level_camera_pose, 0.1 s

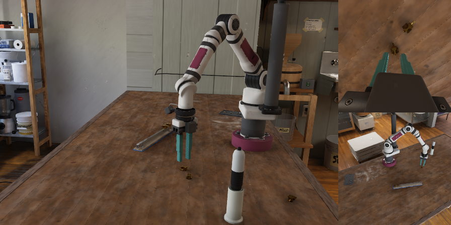R 62 421 1009, 1 100 0, -81 1 -59, 26. Camera 470, 1 25 97, 100 -2 0
R515605502501600500419501441026

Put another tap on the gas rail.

R515607502501600501437501422026
